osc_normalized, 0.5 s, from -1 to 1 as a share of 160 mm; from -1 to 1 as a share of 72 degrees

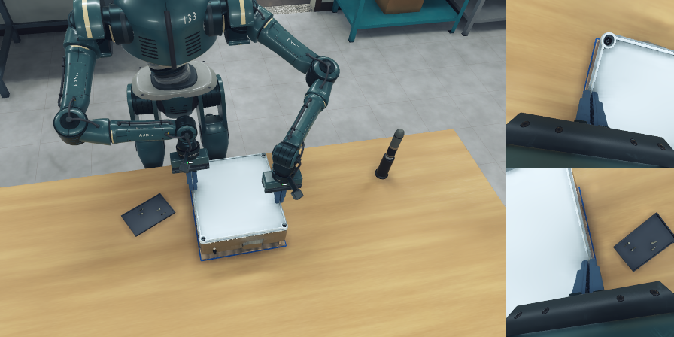R 412 7 880, 26 0 -97, -1 -100 0, 3. L 507 262 877, 0 0 -100, 0 -100 0, 3. Base. Camera 1211 -20 1978, -60 16 -79, 21 98 4

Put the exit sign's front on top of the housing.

[0.000, 0.001, -0.007, -0.001, 0.001, 0.006, 0.68, 0.001, 0.000, -0.007, 0.000, 0.001, -0.002, 0.68, 0.000, 0.000, 0.000]
